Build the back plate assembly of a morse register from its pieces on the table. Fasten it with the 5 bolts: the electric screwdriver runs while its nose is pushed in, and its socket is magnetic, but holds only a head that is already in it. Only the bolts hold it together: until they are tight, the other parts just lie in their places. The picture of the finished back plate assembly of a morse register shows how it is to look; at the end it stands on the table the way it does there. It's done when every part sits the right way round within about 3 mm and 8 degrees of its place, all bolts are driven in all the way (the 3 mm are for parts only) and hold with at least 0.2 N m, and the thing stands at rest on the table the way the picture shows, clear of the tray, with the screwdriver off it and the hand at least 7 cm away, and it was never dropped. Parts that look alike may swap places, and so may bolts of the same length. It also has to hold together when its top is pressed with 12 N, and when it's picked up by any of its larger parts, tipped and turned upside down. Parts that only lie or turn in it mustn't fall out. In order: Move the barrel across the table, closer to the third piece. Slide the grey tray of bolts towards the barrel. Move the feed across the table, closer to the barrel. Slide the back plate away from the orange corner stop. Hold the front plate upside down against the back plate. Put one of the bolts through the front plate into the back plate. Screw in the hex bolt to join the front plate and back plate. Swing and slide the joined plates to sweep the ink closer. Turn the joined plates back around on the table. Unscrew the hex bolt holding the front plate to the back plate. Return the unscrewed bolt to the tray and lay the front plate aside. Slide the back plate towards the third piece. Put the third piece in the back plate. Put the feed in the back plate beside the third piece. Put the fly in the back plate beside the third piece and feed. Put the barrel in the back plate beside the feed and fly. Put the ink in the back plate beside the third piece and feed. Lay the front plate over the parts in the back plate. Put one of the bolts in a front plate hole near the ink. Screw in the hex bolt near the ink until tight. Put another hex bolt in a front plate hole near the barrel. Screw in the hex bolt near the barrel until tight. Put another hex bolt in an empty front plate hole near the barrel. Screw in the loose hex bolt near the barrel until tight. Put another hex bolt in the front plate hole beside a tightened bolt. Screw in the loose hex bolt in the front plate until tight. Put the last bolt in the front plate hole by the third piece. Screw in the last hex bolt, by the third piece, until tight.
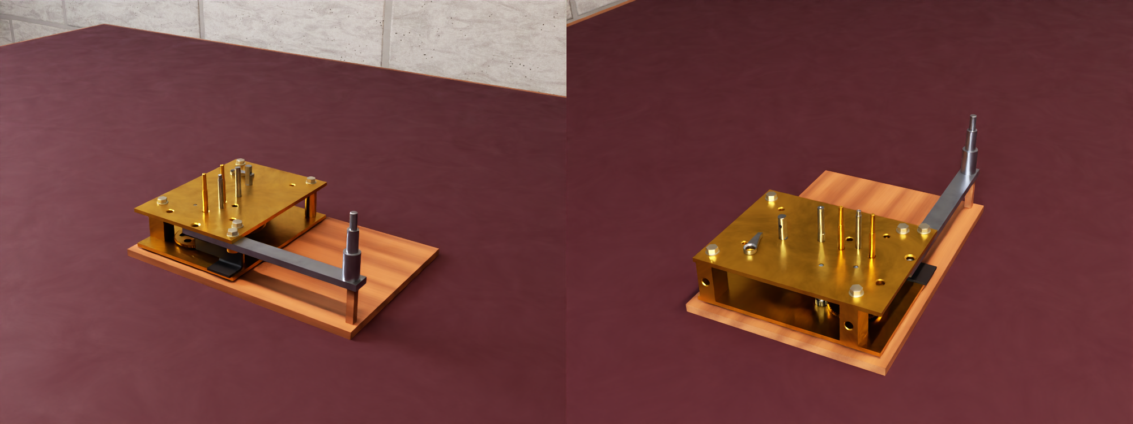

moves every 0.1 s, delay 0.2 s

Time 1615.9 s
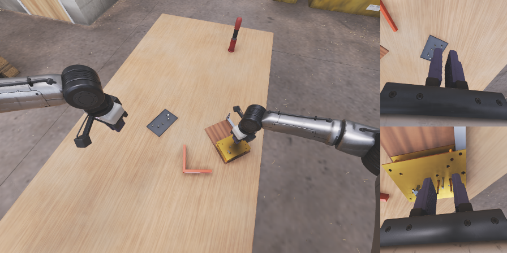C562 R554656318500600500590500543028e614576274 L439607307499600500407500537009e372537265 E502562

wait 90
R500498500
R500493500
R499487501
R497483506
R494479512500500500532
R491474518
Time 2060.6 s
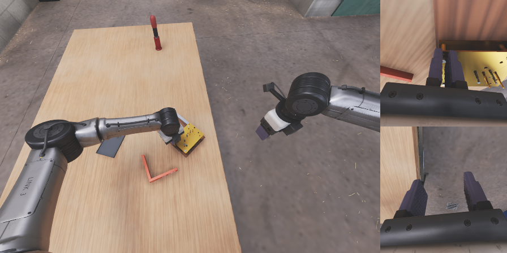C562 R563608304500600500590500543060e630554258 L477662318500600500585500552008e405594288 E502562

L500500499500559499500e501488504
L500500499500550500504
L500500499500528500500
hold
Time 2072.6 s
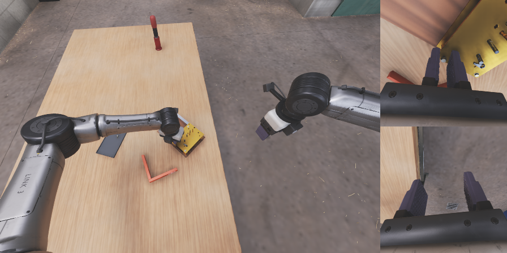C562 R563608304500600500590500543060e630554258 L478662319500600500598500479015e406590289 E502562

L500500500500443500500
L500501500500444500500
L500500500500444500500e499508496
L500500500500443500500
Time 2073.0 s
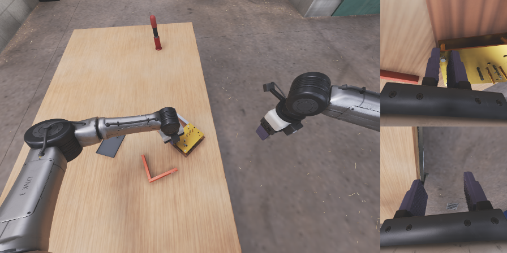C562 R563608304500600500590500543060e630554258 L477661318500600500581500559015e405594288 E502562

L500499501500443500500
L500501500500444500500
L500500500500444500500e500510496
L500500500500444500500
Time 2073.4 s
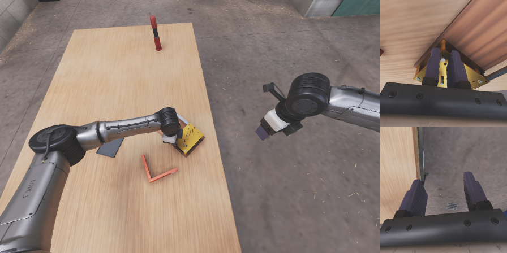C562 R563608304500600500590500543060e630554258 L478662318500600500511500599015e405599286 E502562

L500499500500443500500
L500500499500443500500
L500501499500444500500e502511495
L500500500500444500500
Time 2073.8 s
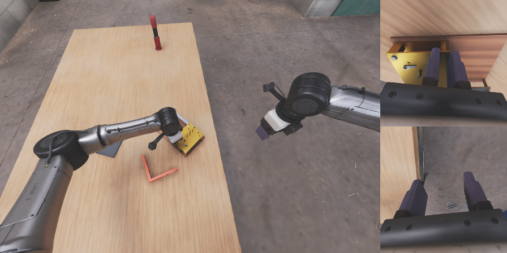C562 R563608304500600500590500543060e630554258 L478661318500600500433500575015e405604284 E502562

L500500501500444500500
L500501500500443500500
L501501499500443500500
L500500499500444500500e503512494
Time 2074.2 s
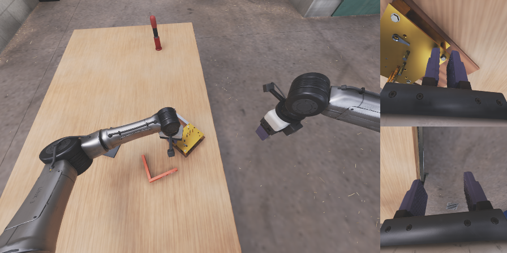C562 R563608304500600500590500543060e630554258 L478662318499600500400499501015e405609281 E502562

L500500500500444500500
L500499501500444500500
L500500500500444500496
L500500500500458500500
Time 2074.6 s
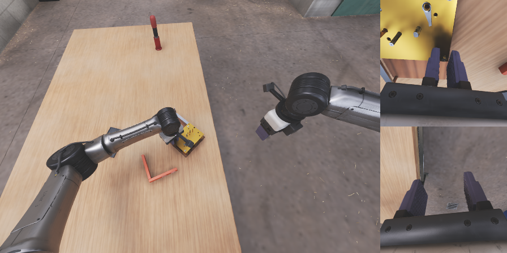C562 R563608304500600500590500543060e630554258 L478661319500600500432500426015e407615278 E502562

L500500500500480500496
L499500500500495500505
L500500500500500500505e499497502
L500500500500500500505
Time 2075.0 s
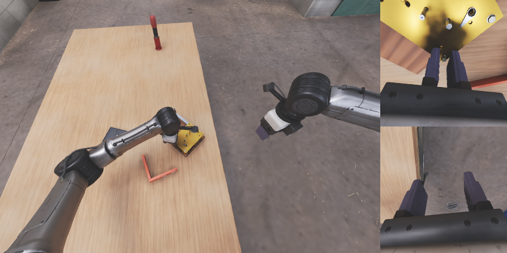C562 R563608304500600500590500543060e630554258 L478661319500600499485499401013e409621275 E502562

L500500500500500500505
L500500500500500500505
L500500500500501500500
L500500500500516500500
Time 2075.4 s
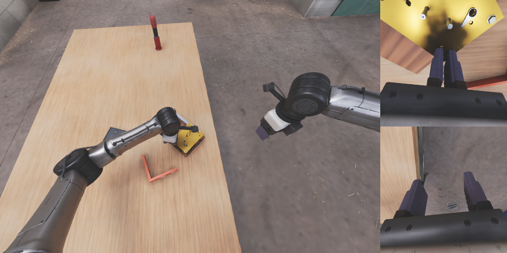C562 R563608304500600500590500543060e630554258 L478661319500600499485499401006e408620275 E502562

L500501500500539500500
L500501500500553500500
L500501500500558500500e495483510
L500501500500559501500
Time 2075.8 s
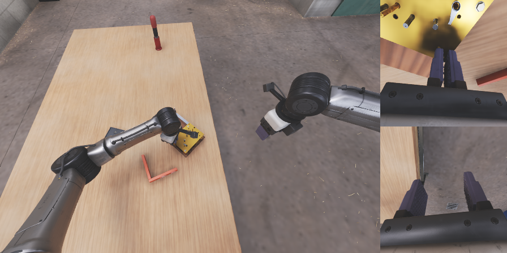C562 R563608304500600500590500543060e630554258 L478661319500600499450500413006e408618276 E502562

L499501500500559500500
L499501500500558500500
L499501500500559500500e497484508
L500500500500559500500
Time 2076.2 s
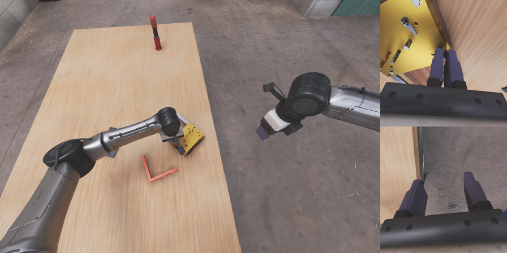C562 R563608304500600500590500543060e630554258 L479661318500600499402500482006e406611280 E502562

L500500500500559500500
L500500500501559500500
L500500500501559500500
L500500500500559500500e500485507
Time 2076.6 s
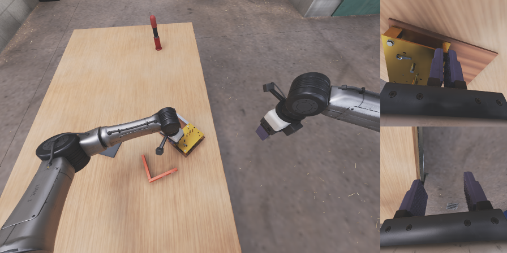C562 R563608304500600500590500543060e630554258 L478661318500600500423500564006e405605283 E502562

L500500501500558501500
L500501501500559500500
L500501501500559500500
L500500501500559500500
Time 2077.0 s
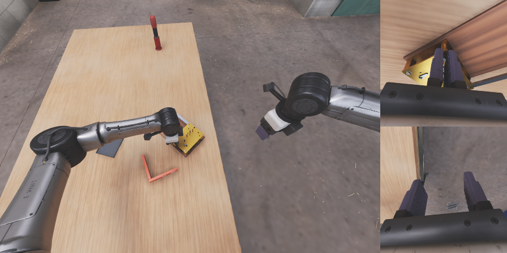C562 R563608304500600500590500543060e630554258 L478661318499600500499500600006e405599286 E502562

L499500501501559500500e501487505
L499500501501559500500
L499501501500558500500
L499501501500558500500
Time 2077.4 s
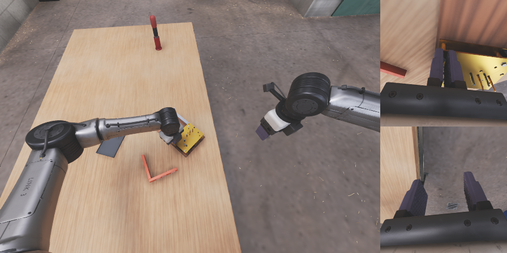C562 R563608304500600500590500543060e630554258 L478662318500600500576499564006e405595288 E502562

L499501501501559500500
L499500501501559500500e502488505
L500500501500559500514
L500500501500544500506
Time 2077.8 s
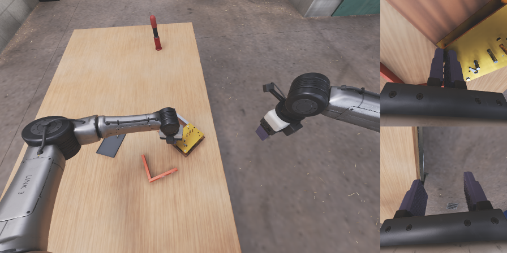C562 R563608304500600500590500543060e630554258 L477662318501600500599499483006e405591289 E502562

L500499501501520500500
hold
L501499500500500500500
L501500499500500500496
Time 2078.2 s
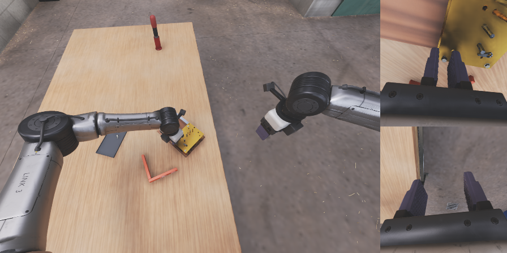C562 R563608304500600500590500543060e630554258 L478661319501600500578500437020e406587290 E502562

hold
hold
hold
L500500500500500500496
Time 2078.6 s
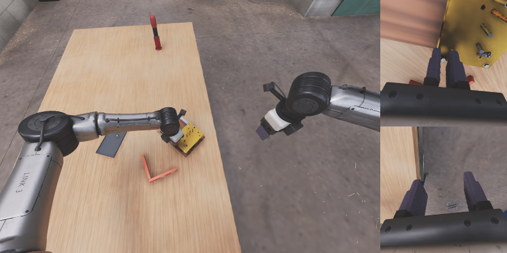C562 R563608304500600500590500543060e630554258 L478661319501600500578500437016e406587290 E502562

hold
hold
L500500500500500500506
hold
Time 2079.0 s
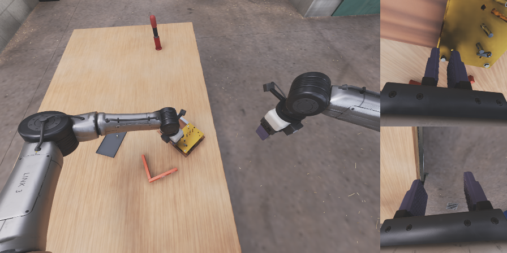C562 R563608304500600500590500543060e630554258 L478661319501600500578500437016e406587290 E502562

hold
hold
hold
hold
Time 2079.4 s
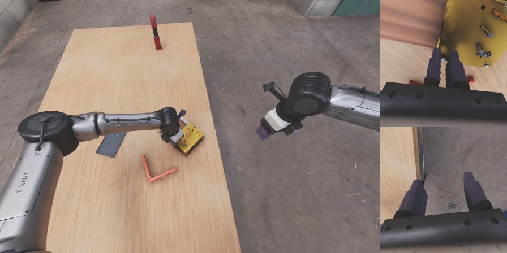C562 R563608304500600500590500543060e630554258 L478661319501600500578500437012e406587290 E502562

hold
hold
hold
hold
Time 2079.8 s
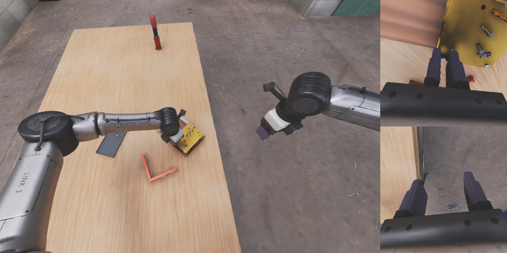C562 R563608304500600500590500543060e630554258 L478661319501600500578500437012e406587290 E502562

hold
hold
hold
hold
